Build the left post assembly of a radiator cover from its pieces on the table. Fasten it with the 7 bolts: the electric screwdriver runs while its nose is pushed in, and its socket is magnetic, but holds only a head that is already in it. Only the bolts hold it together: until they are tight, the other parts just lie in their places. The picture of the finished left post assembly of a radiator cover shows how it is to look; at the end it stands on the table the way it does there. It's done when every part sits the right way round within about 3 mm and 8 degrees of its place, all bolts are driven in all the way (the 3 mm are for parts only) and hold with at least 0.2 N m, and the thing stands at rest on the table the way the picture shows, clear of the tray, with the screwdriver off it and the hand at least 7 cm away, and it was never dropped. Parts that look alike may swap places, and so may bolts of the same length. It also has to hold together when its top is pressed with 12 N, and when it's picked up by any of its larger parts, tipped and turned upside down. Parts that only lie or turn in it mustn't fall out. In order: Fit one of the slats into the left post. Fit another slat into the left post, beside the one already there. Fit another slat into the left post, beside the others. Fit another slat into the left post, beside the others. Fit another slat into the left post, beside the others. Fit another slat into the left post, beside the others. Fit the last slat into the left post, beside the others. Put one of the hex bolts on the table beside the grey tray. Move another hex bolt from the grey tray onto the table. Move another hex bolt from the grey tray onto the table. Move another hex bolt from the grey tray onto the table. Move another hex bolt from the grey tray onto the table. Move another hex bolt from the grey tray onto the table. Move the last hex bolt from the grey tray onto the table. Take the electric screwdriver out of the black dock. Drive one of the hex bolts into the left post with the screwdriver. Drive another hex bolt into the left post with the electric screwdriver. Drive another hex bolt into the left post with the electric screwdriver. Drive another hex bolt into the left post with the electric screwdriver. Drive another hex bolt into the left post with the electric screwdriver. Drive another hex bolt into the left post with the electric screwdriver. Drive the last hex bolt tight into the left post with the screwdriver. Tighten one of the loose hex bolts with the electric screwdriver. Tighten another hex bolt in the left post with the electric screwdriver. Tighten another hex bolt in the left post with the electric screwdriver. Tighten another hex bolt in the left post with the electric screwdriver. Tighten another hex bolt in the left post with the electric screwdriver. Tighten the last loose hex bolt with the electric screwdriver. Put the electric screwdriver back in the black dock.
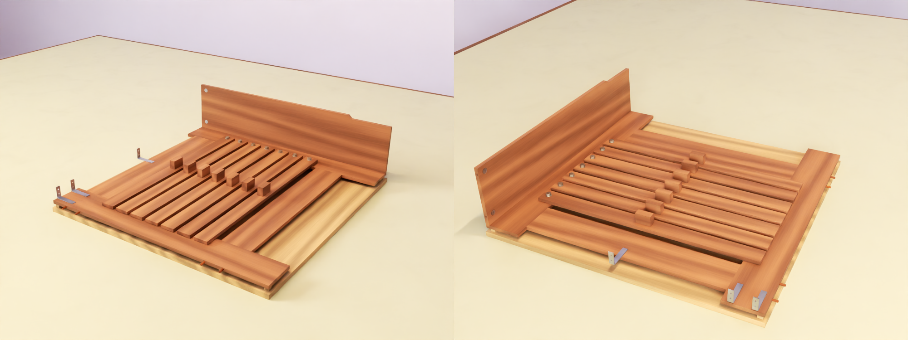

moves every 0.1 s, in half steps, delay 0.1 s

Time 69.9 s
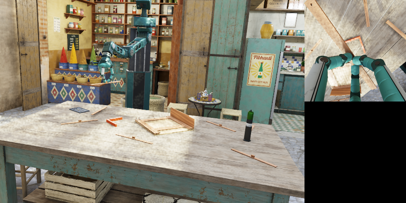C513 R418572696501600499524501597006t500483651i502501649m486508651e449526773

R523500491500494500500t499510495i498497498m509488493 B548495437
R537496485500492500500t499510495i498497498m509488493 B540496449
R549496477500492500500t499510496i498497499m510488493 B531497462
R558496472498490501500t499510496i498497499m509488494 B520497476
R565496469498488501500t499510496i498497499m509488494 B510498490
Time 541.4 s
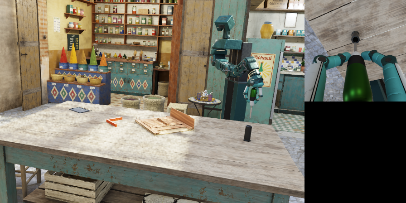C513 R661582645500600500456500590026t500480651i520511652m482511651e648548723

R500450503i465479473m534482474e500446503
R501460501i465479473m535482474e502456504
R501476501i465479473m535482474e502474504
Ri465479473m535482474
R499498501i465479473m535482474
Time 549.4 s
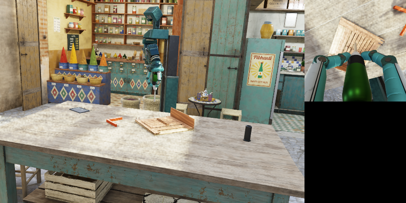C513 R509572678501600500460500591026t500480651i520511652m482511651e499536757

Rt501527485i464478472m534484476 E581500
Rt501527485i464477472m534484476 E598500
Rt501527485i464477472m534484476 E594500
Rt501527485i464477472m534484476 E569500
Rt501527485i464477472m534484476
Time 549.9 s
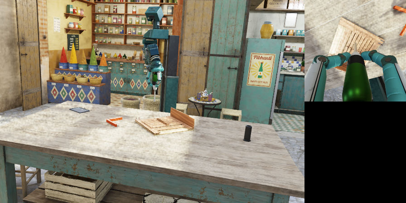C513 R509572678501600500460500591026t500480651i520511652m482511651e499536757

Rt501527485i464477472m534484476
Rt501527485i464477472m534484476
Rt501527485i464477472m534484476
Rt501527485i464477472m534484476
Rt501527485i464477472m534484476
Rt501527485i464477472m534484476
Rt501527485i464477472m534484476
Rt501527484i464477471m534484476
Rt501527484i464477471m534484476
Rt501527485i464477471m534484476
Rt501527485i464477471m534484476
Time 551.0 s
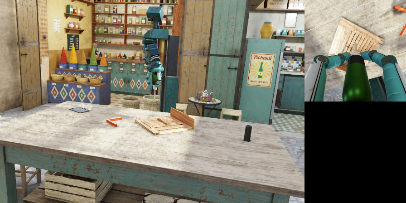C513 R509572678501600500460500591026t500480651i520511652m482511651e499536757

Rt501527485i464477471m534484476
Rt501527484i464477471m534484476
Rt501527484i464477471m534484476
Rt501527485i464477471m534484476
Rt501527485i464477471m534484476
Rt501527485i464477471m534484476
Rt501527485i464477471m534484476
R498496501t501527484i464477471m534484476
R488484502t501527484i464477471m534484476
R474476503499498498500t501527485i464477471m534484476
R451494505498494494500t501527485i464477471m534484476
R427520510495492493500t501527485i464477471m534484476
R410542516495492491500t501527485i464477471m534484477
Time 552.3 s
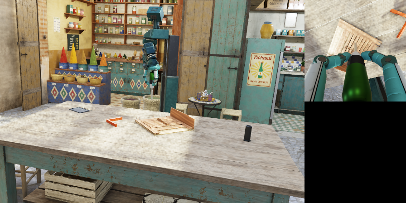C513 R499572679503600498456503590026t500480651i520511652m482511651e492539757

R403548521492492490500t501527485i464477471m534484477
R405550525490492491500t501527485i464477471m534484477
R407550526488492492500t501527485i464477471m534484477
R407546530487494494500t501527485i464477471m534484477
R406542535487494494500t501527485i464477471m534484477
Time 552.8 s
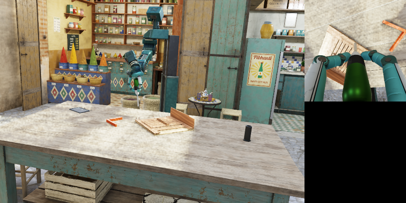C513 R474586685511599489451515586026t500480651i520511652m482511651e475556766

R408542540485494493500t501527485i464477471m534484477
R410544546483496494500t501527485i464477471m534484477
R411546552483500495500t501527485i464477471m534484477
R412544556482500498500t501527485i464477471m534484477
R416544557480502499500t501527485i464477471m534484477
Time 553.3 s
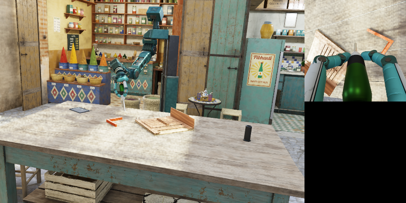C513 R449598697516595474450531581026t500480651i520511652m482511651e461571780

R419546558480504499500t501527485i464477471m534484477
R420546561480504499500t501527485i464477471m534484477
R422544565481504501500t501527485i464477471m534485477
R429540573480506503500t501527485i464477471m534485477
R436536579478506504500t501527485i464477471m534485477
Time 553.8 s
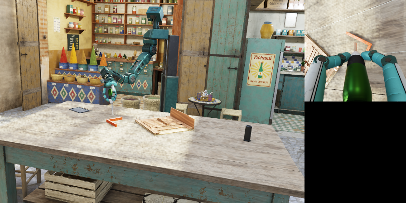C513 R430609711515589457452544576026t500480651i520511652m482511651e456582795

R445536587478506504500t501527485i464477471m534485477
R452534590477508506500t501527485i464477471m534485477
R458530594477510508500t501527485i464477471m534485477
R459524596476512511500t501527485i464477471m534485477
R462522599476514511500t501527485i464477471m534485477
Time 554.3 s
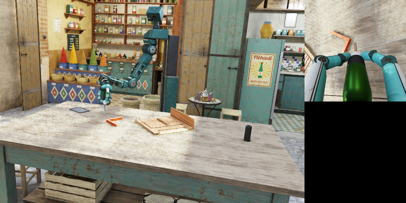C513 R414618737504577436455559567026t500480651i520511651m482511651e460596820

R467522602477518513500t501527485i464477471m534485477
R470522603479522512500t501527485i464477471m534485477
R470522603479524512500t501527485i464477471m534485477
R471524600481528513500t501527485i464477471m534485477
R475524599483532513500t501527485i464477471m534485477
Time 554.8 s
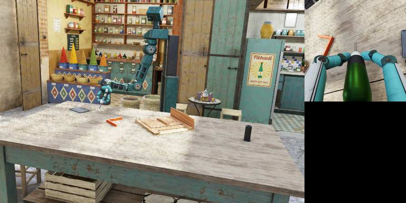C513 R406624762484562423460567563026t500480651i520511651m482511651e470603833

R477524600485536512500t501527485i464477471m534485477
R478524602488538513500t501527485i464477471m534485477
R480522595490536512500t501527485i464477471m534485477
R481520586491534510500t501527485i464477471m534485477
R486522571494530507500t501527485i464477471m534485477
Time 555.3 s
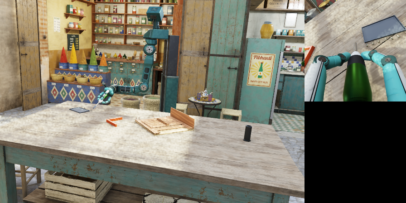C513 R398630791449547428475572565026t500480651i520511651m482511651e488606841

R490524555498524505500t501526485i464477471m534485477
R495524532500516504500t501526485i464477471m534485477
R494522513499510503500t501526485i464477471m534485477
R497516503t501527485i464477471m534485477
Rt501526485i464477471m534485477
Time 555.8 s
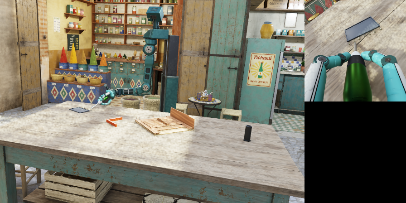C513 R396636799438544435481573566026t500480651i520511651m482511651e492607841

Rt501526485i464477471m534485477
Rt501526485i464477471m534485477
Rt501526485i464477471m534485477
Rt501526485i464477471m534485477
Rt501526485i464477470m534485477
Rt501526485i464477470m534485477
Rt501526485i464477471m534485477
Rt501526485i465477472m534485477
Rt501526485i465477472m534485477
Rt501526485i464477471m534485477
Rt501526485i464477471m534485477
Rt501526485i465477471m534485477
Rt501526485i465477472m534485477
Rt501526485i465477471m534485477
Rt501526485i464477471m534485477
Rt501526485i464477471m534485477
Rt501526485i465477471m534485477
Rt501526485i465477472m534485477
Rt501526485i465477471m534485477
Rt501526485i464477471m534485477
Rt501526485i464477471m534485477
Rt501526485i465477471m534485477
Rt501526485i465477472m534485477
Rt501526485i465477471m534485477
Rt501526485i464477471m534485477
Rt501526485i464477471m534485477
Rt501526485i465477471m534485477
Rt501526485i465477472m534485477
Rt501526485i465477471m534485477
Rt501526485i464477471m534485477
Rt501526485i464477471m534485477
R499498498t501526485i465477471m534485477
R496498495500498500500t501526485i465477472m534485477
R492500495500496500500t501526485i465477471m534485477
